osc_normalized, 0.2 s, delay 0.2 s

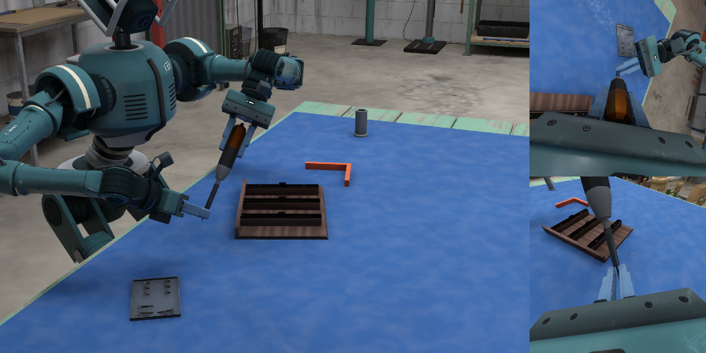R 488 -210 108, 33 80 -49, 94 -26 20, 8. L 490 -108 227, -1 -61 -79, -82 -45 35, 32. Base. Camera 1478 -1224 747, -58 73 -37, 78 62 -1

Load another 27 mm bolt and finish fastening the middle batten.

[-0.009, -0.032, 0.014, -0.004, 0.022, -0.007, 0.84, 0.003, 0.013, 0.000, 0.009, 0.004, 0.000, 1.00, 0.000, 0.000, 0.000]
